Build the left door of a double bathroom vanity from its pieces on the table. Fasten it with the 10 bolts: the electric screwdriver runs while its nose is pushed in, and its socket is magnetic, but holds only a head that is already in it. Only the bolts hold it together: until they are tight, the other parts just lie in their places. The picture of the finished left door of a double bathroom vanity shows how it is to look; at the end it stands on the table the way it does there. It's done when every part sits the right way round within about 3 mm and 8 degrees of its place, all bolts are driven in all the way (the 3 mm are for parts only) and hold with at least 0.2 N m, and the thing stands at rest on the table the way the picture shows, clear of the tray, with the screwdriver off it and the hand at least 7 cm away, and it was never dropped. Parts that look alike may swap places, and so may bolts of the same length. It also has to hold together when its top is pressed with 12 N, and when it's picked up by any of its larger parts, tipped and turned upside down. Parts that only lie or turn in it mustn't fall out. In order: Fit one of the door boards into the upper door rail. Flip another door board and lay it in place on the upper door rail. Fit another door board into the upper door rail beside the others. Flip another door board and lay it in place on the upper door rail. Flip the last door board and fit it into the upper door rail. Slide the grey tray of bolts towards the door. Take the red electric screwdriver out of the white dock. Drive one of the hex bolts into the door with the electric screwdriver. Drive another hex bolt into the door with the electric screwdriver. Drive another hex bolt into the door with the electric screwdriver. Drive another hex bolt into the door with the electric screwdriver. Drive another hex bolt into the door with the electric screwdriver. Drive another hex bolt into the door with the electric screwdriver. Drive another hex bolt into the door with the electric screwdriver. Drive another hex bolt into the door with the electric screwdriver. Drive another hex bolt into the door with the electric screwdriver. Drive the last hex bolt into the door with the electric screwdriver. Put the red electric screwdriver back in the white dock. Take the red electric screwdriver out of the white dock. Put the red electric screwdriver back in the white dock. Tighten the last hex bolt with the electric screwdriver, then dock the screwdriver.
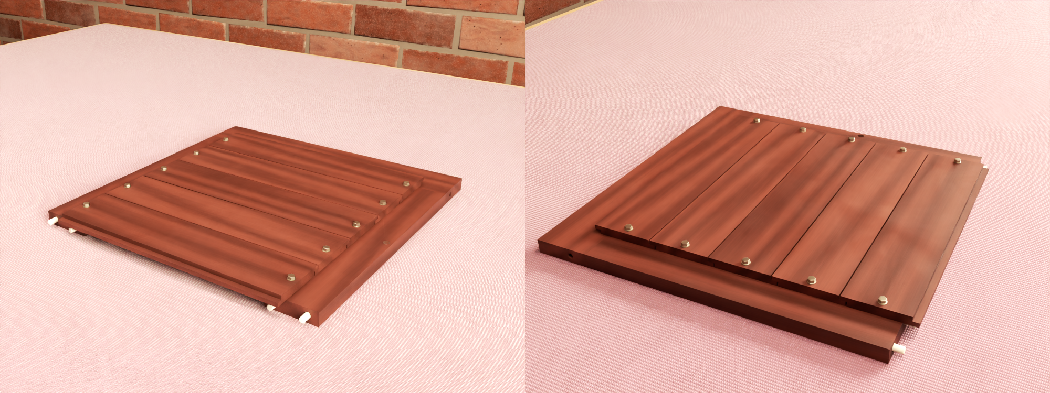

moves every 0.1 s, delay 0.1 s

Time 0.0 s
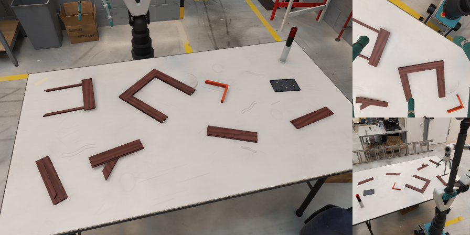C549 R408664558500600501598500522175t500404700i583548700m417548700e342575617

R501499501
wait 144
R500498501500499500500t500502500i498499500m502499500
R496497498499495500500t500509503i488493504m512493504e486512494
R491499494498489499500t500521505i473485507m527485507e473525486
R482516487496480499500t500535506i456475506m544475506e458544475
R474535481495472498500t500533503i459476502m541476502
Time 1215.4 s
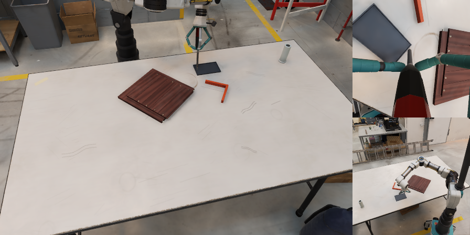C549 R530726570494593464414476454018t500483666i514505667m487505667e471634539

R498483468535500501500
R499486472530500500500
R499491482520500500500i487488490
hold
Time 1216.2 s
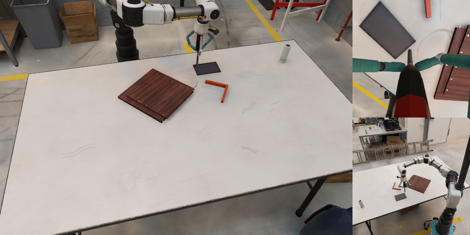C549 R529722563494600501414495449018t500483666i514505667m487505667e454640525

R499498500499500500500
hold
hold
hold
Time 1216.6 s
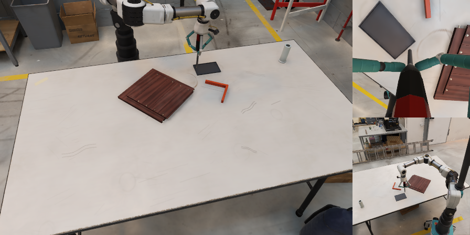C549 R529722563493600500414494449018t500483666i514505667m487505667e454640525

hold
hold
hold
Ri487488489
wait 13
R497497500
R489497494
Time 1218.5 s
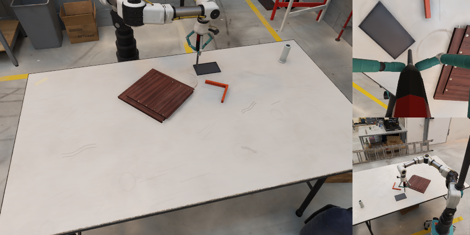C549 R529722563493600500414494449018t500483666i514505667m487505667e454640525

R478497485501500501500
R465497475502500502500
R455497467503500503500e456502478
R450497463503500504500
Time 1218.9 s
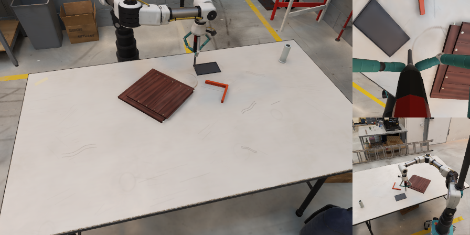C549 R522722558492600501414494449018t500483666i514505667m487505667e445640520

R448498462503500504500
R447498462502500504500t500515492
R446499461502500504500
R446498461502500505500
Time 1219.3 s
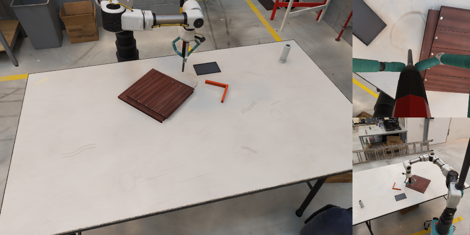C549 R507722547489599504414493449018t500483666i514505667m487505667e432641515

R447498462503500505500t500514492
R447497462503500505500
R447498462503500504500
R447498461502500504500t500515491
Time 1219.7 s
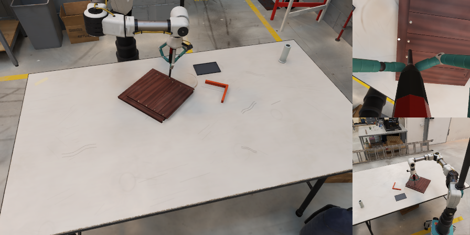C549 R490722535485599507415490448018t500483667i514506667m487505667e415643512

R446498461502500504500
R447498461502500504500
R448498462502500504500t500514492i486487489
R450499463502500504500
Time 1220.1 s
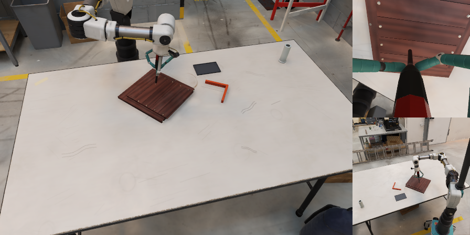C549 R472722523481598510415489448018t500483667i514506667m487505667e398645512

R452499465502500504500
R455499468502500504500
R459498471502500504500
R463497474
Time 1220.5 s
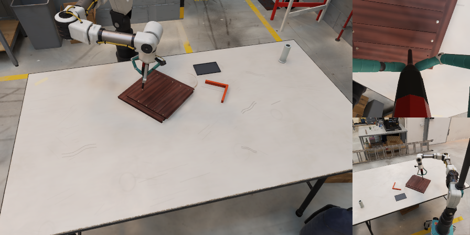C549 R454722510477596514416487448018t500483667i514505667m487505667e383647514

R468497478501500502500
R478497485
hold
R496498499500500501500m509495494
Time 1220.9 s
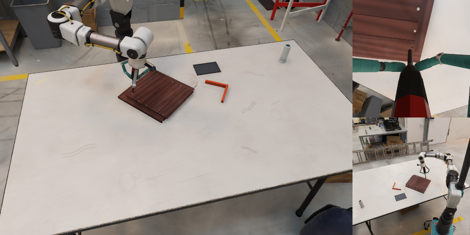C549 R445722504475596515416486448018t500483667i514505667m487505667e378648515

hold
hold
hold
hold
